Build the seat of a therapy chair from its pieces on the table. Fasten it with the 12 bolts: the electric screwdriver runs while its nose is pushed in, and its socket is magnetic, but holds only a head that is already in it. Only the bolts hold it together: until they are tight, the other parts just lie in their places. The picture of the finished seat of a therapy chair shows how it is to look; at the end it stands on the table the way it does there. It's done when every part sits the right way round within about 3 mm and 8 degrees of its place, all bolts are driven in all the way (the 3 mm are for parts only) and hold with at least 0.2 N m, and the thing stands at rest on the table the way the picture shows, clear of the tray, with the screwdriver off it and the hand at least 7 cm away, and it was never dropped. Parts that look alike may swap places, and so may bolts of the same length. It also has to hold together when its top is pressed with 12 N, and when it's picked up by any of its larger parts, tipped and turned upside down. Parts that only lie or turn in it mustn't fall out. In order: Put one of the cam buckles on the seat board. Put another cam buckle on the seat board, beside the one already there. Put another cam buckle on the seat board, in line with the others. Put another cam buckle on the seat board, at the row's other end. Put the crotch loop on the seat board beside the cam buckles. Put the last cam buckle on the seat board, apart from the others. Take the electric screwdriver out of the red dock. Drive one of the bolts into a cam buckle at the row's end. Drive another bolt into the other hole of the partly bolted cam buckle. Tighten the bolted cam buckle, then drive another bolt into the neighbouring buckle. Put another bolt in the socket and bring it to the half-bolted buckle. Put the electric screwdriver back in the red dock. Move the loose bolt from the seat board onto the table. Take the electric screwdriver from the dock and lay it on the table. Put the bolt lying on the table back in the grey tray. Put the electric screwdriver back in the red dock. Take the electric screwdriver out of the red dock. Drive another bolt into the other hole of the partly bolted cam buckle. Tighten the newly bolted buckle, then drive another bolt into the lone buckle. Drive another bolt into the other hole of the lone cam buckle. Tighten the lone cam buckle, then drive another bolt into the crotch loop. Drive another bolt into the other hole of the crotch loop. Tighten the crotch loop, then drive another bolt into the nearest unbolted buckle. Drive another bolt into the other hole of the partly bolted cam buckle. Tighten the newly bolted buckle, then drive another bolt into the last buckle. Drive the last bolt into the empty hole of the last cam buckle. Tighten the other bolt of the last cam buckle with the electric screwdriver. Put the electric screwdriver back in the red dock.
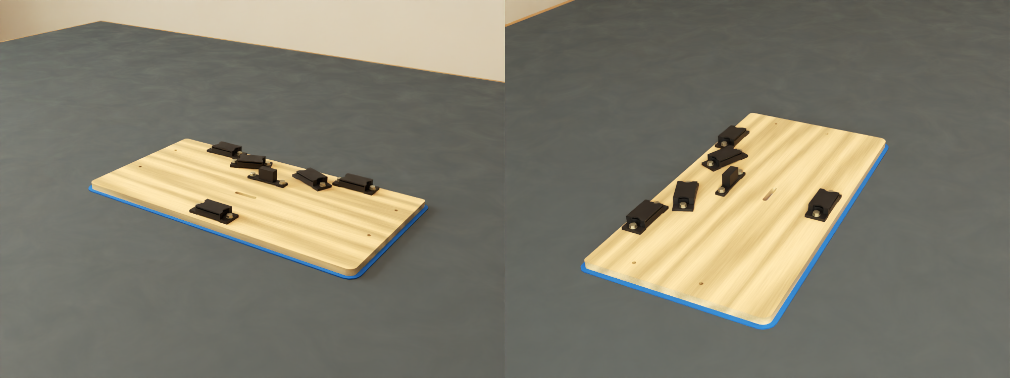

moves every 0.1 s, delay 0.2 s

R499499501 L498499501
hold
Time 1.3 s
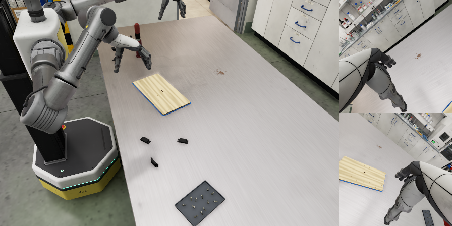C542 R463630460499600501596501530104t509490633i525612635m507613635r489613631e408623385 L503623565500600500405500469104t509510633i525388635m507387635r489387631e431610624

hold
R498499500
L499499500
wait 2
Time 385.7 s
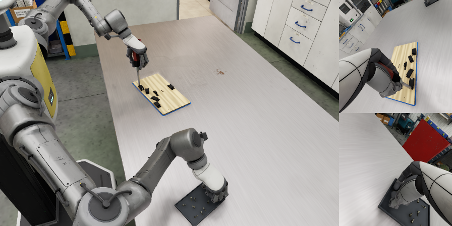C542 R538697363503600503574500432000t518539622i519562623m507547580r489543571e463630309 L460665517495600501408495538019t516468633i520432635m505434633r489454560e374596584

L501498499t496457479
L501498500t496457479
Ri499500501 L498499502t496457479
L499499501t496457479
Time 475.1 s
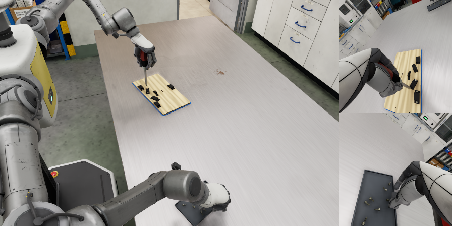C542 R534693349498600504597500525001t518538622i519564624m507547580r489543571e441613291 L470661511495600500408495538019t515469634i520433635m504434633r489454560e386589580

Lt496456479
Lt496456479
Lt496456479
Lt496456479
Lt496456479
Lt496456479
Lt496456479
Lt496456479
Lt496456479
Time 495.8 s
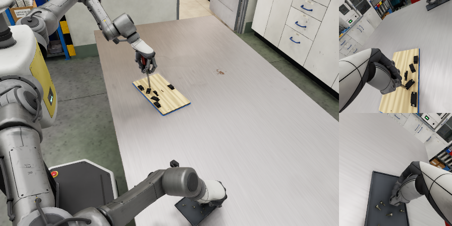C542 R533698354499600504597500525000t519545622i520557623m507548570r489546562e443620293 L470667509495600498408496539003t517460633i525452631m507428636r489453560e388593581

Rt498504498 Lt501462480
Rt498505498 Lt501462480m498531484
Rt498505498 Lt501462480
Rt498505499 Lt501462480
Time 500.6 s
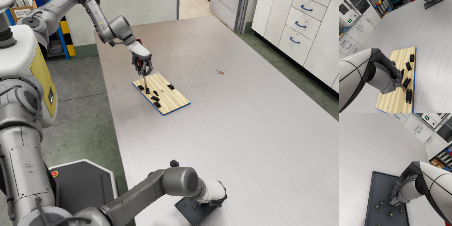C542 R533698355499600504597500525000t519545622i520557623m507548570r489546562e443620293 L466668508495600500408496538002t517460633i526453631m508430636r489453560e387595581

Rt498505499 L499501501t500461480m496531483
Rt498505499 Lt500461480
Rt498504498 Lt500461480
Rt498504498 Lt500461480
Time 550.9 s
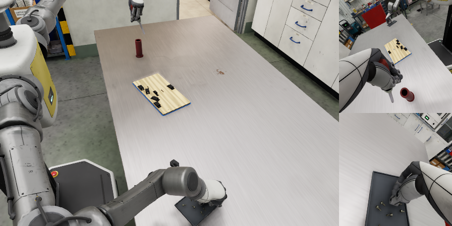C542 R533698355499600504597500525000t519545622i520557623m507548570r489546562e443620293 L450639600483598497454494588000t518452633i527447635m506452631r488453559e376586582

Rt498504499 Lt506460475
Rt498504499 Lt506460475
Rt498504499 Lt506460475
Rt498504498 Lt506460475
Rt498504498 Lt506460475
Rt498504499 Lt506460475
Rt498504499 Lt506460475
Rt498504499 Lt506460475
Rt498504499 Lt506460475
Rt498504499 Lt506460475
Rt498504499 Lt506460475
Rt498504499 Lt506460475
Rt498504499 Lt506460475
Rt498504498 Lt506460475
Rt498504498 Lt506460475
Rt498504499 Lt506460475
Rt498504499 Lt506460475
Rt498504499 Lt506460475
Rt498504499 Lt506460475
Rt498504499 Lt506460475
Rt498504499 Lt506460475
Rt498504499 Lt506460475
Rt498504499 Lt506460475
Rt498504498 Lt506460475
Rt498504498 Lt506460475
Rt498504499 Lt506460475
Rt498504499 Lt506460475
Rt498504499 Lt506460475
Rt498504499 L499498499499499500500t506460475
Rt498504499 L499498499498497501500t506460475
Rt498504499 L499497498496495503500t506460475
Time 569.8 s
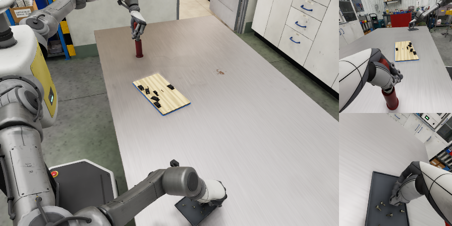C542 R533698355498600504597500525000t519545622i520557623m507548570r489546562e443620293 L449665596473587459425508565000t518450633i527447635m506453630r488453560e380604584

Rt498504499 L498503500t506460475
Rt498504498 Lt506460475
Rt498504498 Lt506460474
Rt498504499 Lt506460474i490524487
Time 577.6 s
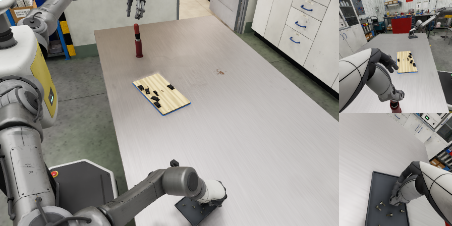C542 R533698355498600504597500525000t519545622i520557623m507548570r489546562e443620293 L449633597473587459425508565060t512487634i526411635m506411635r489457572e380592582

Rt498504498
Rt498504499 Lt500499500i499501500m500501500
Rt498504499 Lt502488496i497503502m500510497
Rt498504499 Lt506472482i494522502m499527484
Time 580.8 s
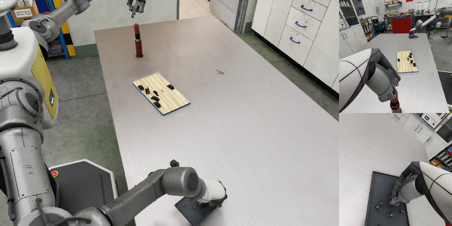C542 R533698355499600504597500525000t519545622i520557623m507548570r489546562e443621293 L450633597474587459425508565000t523452587i519448634m506453581r489457572e381611584

Rt498504499
Rt498504498
Rt498504498
Rt498504498
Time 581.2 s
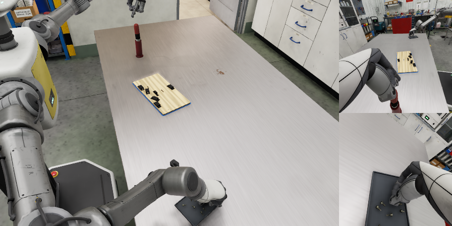C542 R533698355498600504597500525000t519545622i520557623m507548570r489546562e443621293 L450633597474587459425508565000t523452587i519448634m506453581r489457572e381611584

Rt498504498
Rt498504499
Rt498504499
Rt498504499 L501501494501497499500
Rt498504498 L504503486503493499500
Rt498504498 L507506473505486498500
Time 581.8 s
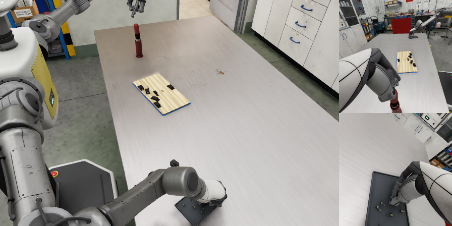C542 R533698355498600504597500525000t519545622i520557623m507548570r489546562e443621293 L450633597474587459424508565000t523452587i519448634m506453581r489457572e379611584

Rt498504498 L511508461508479496500
Rt498504499 L512513454509476496500
Rt498504499 L512519453508476497500
Rt498504499 L512523454508478497500
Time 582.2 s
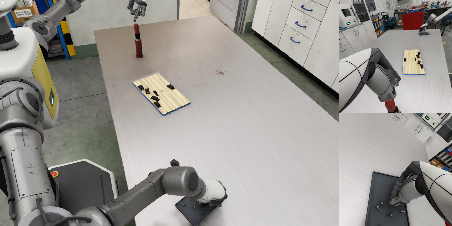C542 R533698355498600504597500525000t519545622i520557623m507548570r489546562e443621293 L455637584486592463411504546000t523452587i519449634m506453581r489457572e360608586

Rt498504498 L511524455508478497500
Rt498504498 L510525455508479498500
Rt498504498 L509526455508481499500
Rt498504498 L507527456507482499500
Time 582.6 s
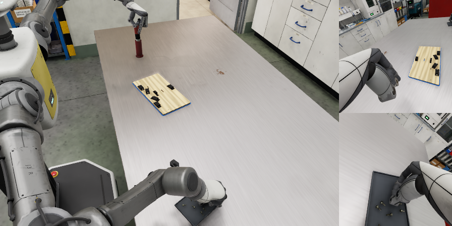C542 R533698355498600504597500525000t519545622i520557623m507548570r489546562e443621293 L461647565498596473401502515000t523452587i519449634m506453581r489457572e350601584

Rt498504499 L506529457507482499500
Rt498504499 L504531457507482500500
Rt498504499 L503531457507482501500
Rt498504498 L501532458506482501500
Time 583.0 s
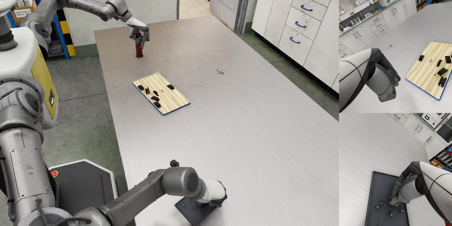C542 R533698355499600504597500525000t519545622i520557623m507548570r489546562e443621293 L464660547503599484401501488000t523452587i519449634m506453581r489457572e357613586

Rt498504498 L500533460506483502500
Rt498504498 L499534461506484503500
Rt498504499 L499532462506484503500
Rt498504499 L499525468505488503500e546537478
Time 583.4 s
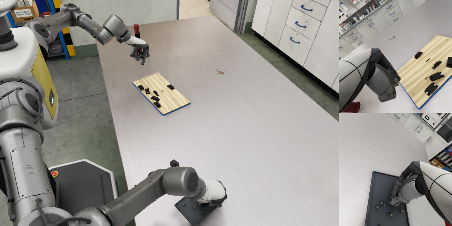C542 R533698355498600504597500525000t519545622i520557623m507548570r489546562e443621293 L465674529503600493407500463000t523452587i519449634m506453581r489457572e376637582

Rt498505499 L500516478504492502500
Rt498505499 L500508488
Rt498504498 L499502496501499501500
Rt498504498
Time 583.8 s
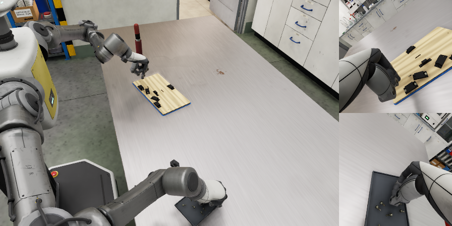C542 R533698355499600504597500525000t519545622i520557623m507548570r489546562e443621293 L465684517501600499415500448000t523452587i519449634m506453581r489457572e390649575

Rt498504498
Rt498504499
Rt498504499 L499500500
Rt498504499
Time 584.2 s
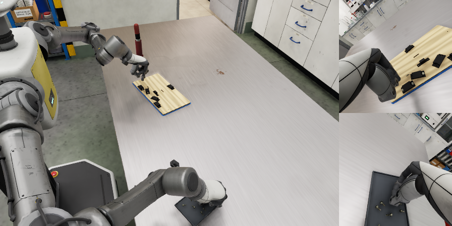C542 R533698355499600504597500525000t519545622i520557623m507548570r489546562e443621293 L465684517500600500415500448000t523452587i519449634m506453581r489457572e391649575

Rt498504498
Rt498504498
Rt498504498
Rt498504499
Rt498504499
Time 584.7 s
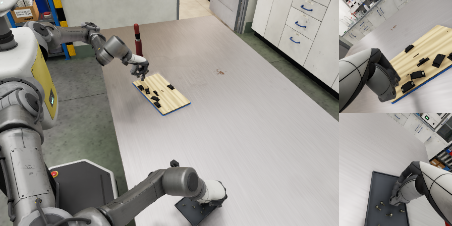C542 R533698355498600504597500525000t519545622i520557623m507548570r489546562e443621293 L465684517500600500415500448000t523452587i519449634m506453581r489457572e391649575

Rt498504499
Rt498504498
Rt498504498
Rt498504498
Rt498504499
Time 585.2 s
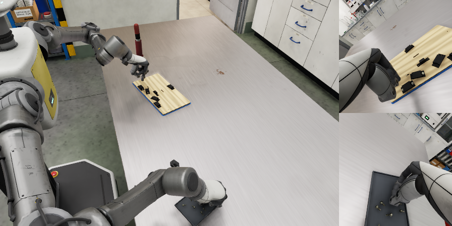C542 R533698355498600504597500525000t519545622i520557623m507548570r489546562e443621293 L465684517500600500415500448000t523452587i519449634m506453581r489457572e391649575

Rt498505499
Rt498505499
Rt498504498
Rt498504498
Rt498504498
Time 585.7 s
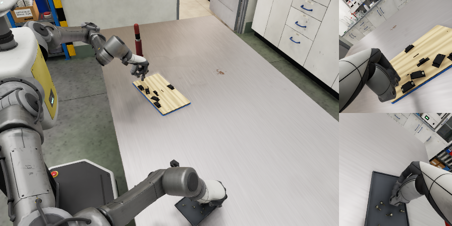C542 R533698355498600504597500525000t519545622i520557623m507548570r489546562e443621293 L465684517500600500415500448000t523452587i519449634m506453581r489457572e391649575

Rt498504499
Rt498504499
Rt498504499
Rt498504498
Rt498504498
Rt498504498
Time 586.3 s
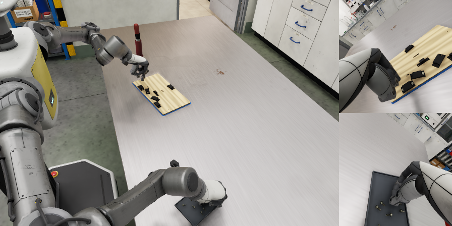C542 R533698355498600504597500525000t519545622i520557623m507548570r489546562e443621293 L465684517500600500415500448000t523452587i519449634m506453581r489457572e391649575

Rt498504499
Rt498505499
Rt498505499
Rt498504498
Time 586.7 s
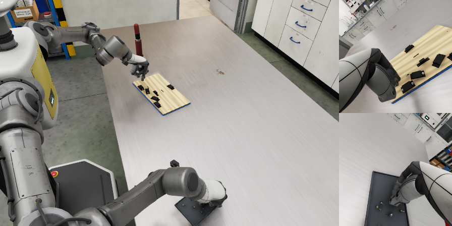C542 R533698355499600504597500525000t519545622i520557623m507548570r489546562e443621293 L465684517500600500415500448000t523452587i519449634m506453581r489457572e391649575

Rt498504498
Rt498504498
Rt498504499
Rt498504499
Rt498504499
Rt498504498
Rt498504498
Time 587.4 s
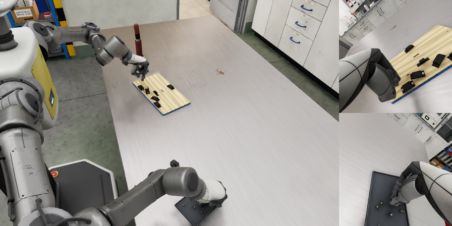C542 R533698355498600504597500525000t519545622i520557623m507548570r489546562e443621293 L465684517500600500415500448000t523452587i519449634m506453581r489457572e391649575

Rt498504498
Rt498504499
Rt498505499
Rt498505499
Rt498504498
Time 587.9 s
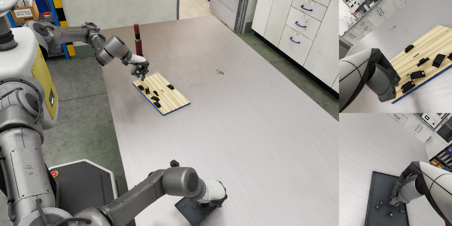C542 R533698355498600504597500525000t519545622i520557623m507548570r489546562e443621293 L465684517500600500415500448000t523452587i519449634m506453581r489457572e391649575

Rt498504498
Rt498504498
Rt498504499
Rt498504499
Rt498504499
Rt498504498
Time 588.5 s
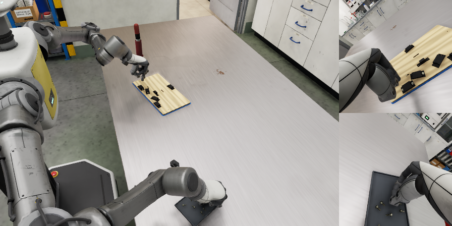C542 R533698355498600504597500525000t519545622i520557623m507548570r489546562e443621293 L465684517500600500415500448000t523452587i519449634m506453581r489457572e391649575

Rt498504498
Rt498504498
Rt498505499
Rt498505499
Rt498505499
Rt498504498
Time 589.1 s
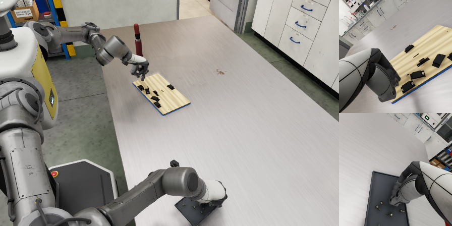C542 R533698355499600504597500525000t519545622i520557623m507548570r489546562e443621293 L465684517500600500415500448000t523452587i519449634m506453581r489457572e391649575

Rt498504498
Rt498504498
Rt498504498
Rt498504499
Rt498504499
Rt498505499
Rt498504498
Rt498504498
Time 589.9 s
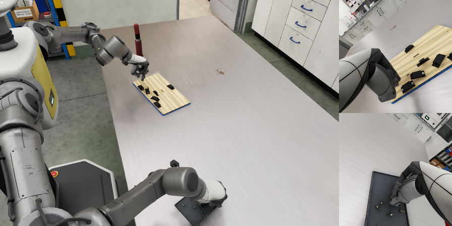C542 R533698354498600504597500525000t519545622i520557623m507548570r489546562e443621293 L465684517500600500415500448000t523452587i519449634m506453581r489457572e391649575

Rt498504498
Rt498504499 L500500500
Rt498505499 L502503498
Rt498505499 L504507496
Rt498504498 L505511494
Rt498504498 L506513493
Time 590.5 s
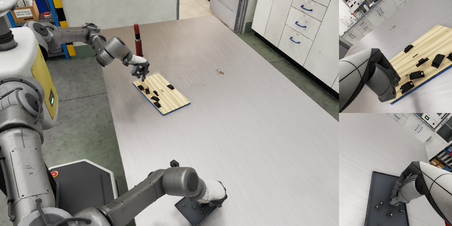C542 R533698354499600504597500525000t519545622i520557623m507548570r489546562e443621293 L466686516500600500415500448000t523452587i519449634m506453581r489457572e392650574

Rt498504498 L504512496
Rt498504499 L502509499
Rt498505499 L499508500
Rt498505499 L499507501
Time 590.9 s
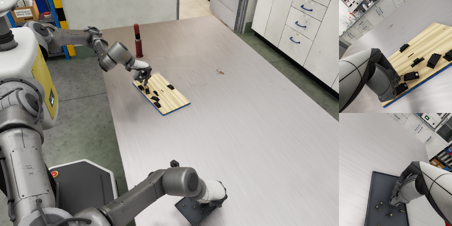C542 R533698355498600504597500525000t519545622i520557623m507548570r489546562e443621293 L468691514500600500415499448000t523452587i519449634m506453581r489457572e393654572

Rt498504498 L500504501
Rt498504498 L501502502
Rt498504498 L502501503
Rt498504499 L502500503
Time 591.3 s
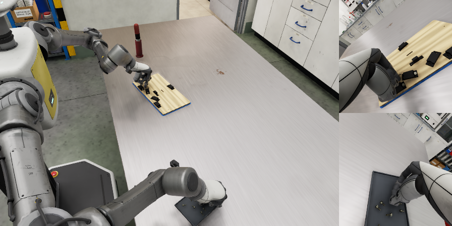C542 R533698354498600504597500525000t519545622i520557623m507548570r489546562e443621293 L468693514500600500415500448000t523452587i519449634m506453581r489457572e392655571

Rt500504499i500497499 L503499503
Rt500504499 L504499503
L504499503
Rt500504499 L503498502
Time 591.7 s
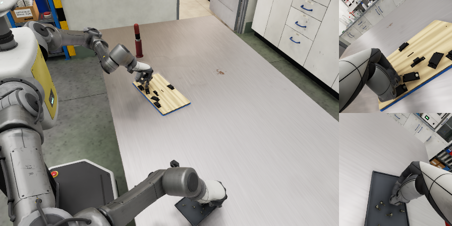C542 R533698354498600504597500525000t519546622i520555622m507548570r489546562e443621293 L470693516500600500415500448000t523452587i519449634m506453581r489457572e393655572

L503499501
L504499501
L503497501
L501494501e504494501
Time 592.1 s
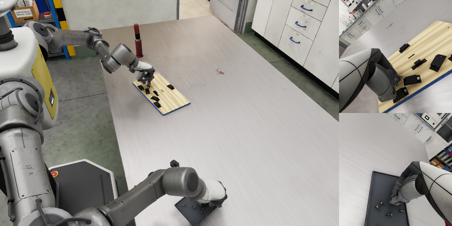C542 R533698354498600504597500525000t519547622i520556623m507548570r489546562e443621293 L472693516500600500415500448000t523452587i519449634m506453581r489457572e394654571

Ri500497499 L498491502
L496487503
L495483505
L494482506
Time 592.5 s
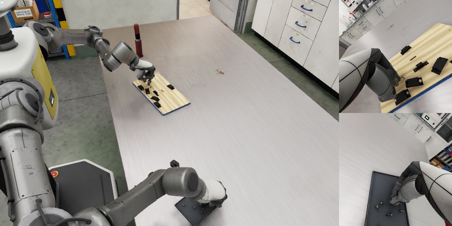C542 R533698354498600504597500525000t519547622i520556623m507548570r489546562e443621293 L472690517500600500415500448000t523452587i519449634m506453581r489457572e394651572

L494485505
L496489503
L498494502
hold
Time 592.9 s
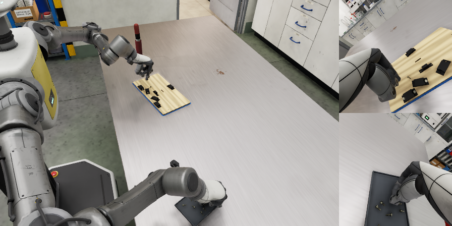C542 R533698354498600504597500525000t519547622i520556623m507548570r489546562e443621293 L470683519500600500415500448000t523452587i519449634m506453581r489457572e393648575

hold
hold
hold
hold
hold
hold
hold
hold
hold
hold
hold
hold
hold
L499499500
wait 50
Lt500500501i499497501
Lt499501516i498484504
Lt494517539i497462504
Lt488546544i498450500
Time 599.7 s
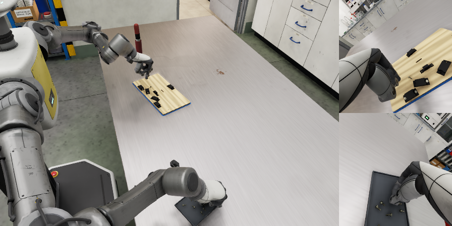C542 R533698354498600504597500525000t519547622i520556623m507548570r489546562e443621293 L470683519500600500415500448000t522452588i518447635m506453581r489457572e393647575

Lt489552530i500455496
Lt492542509i500471495
hold
Lt499508498i500494498
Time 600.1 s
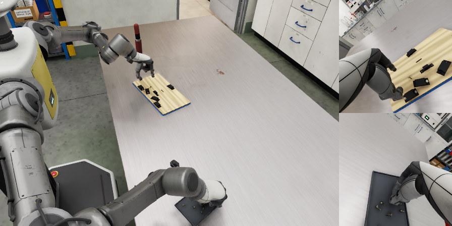C542 R533698354498600504597500525000t519547622i520556623m507548570r489546562e443621293 L470683519500600500415500448056t511498635i516397637m506453581r489457572e393647575

hold
hold
hold
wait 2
Lt501497501i500499500
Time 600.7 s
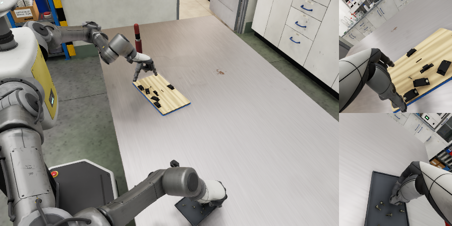C542 R533698354498600504597500525000t519547622i520556623m507548570r489546562e443621293 L470683519500600500415500448072t509510633i517391635m506453581r489457572e393647575

Lt501493501i500502500
Lt502490501i500506500
Lt502489500i500509500
Lt502490500i500510500
Lt502490497i500510497
Lt502490495i500511494
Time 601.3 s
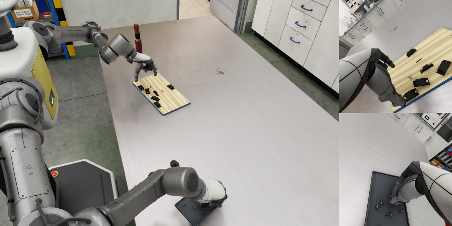C542 R533698354498600504597500525000t519547622i520556623m507548570r489546562e443621293 L470683519500600500415500448056t511498634i517399636m506453581r489457572e393647575

Lt503490491i500510490
Lt503490491i500510491
Lt502490493i500509494
Lt502491497i501510498
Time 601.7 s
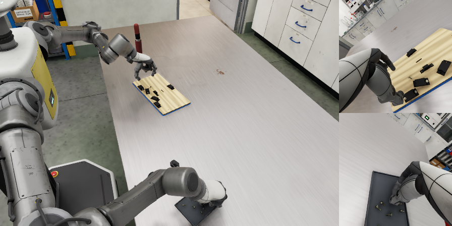C542 R533698354498600504597500525000t519547622i520556623m507548570r489546562e443621293 L470683519500600500415500448035t513485627i517414628m506453581r489457572e393647575

Li501510500
Lt501496500i501510500
Lt500497500i501510500
Lt501497500i501506500
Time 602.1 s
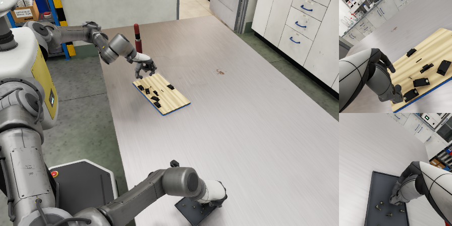C542 R533698354498600504597500525000t519547622i520556623m507548570r489546562e443621293 L470683519500600500415500448020t515475623i518426624m506453581r489457572e393647575

Lt501495500i501506500
Lt501492500i500504500
Lt502490500
Lt501495500
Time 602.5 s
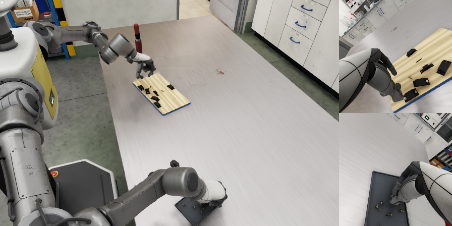C542 R533698354498600504597500525000t519547622i520556623m507548570r489546562e443621293 L470683519500600500415500448011t516471622i519434624m506453580r489457572e393647575

Li500502499
Lt500497499i501505498m500500499r500500499
Lt501493497i502509496m500500497r500500497
Lt501488496i502512494m500500496r500500497
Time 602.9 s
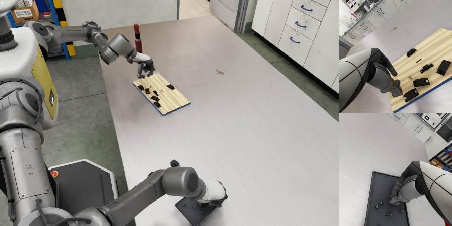C542 R533698354498600504597500525000t519547622i520556623m507548570r489546562e443621293 L470683519500600500415500448003t517464622i519436624m506453580r489457572e393647575

L500498500500504500500t500500501i499497501m500500501r500500501
L501496500500509500500
L503494501499517500500
L505493501499524499500
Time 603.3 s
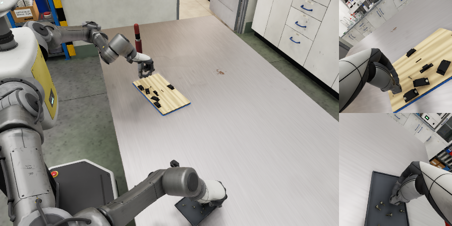C542 R533698354498600504597500525000t519547622i520556623m507548570r489546562e443621293 L470682519500600500412500452000t518458621i520442622m507453578r489457570e392646576

L505496502499528499500e480479513
L505499502498529499500
L506504502498529500500
L506508502498529500500
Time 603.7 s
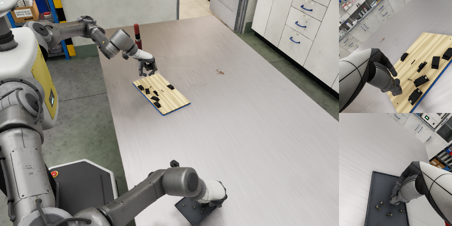C542 R533698354498600504597500525000t519547622i520556623m507548570r489546562e443621293 L472681520499600500401499486000t518461622i519437623m507453580r489457571e384638580

L506512502498529499500
L505516502498528499500
L504515501498522500500
L503511501498515500500
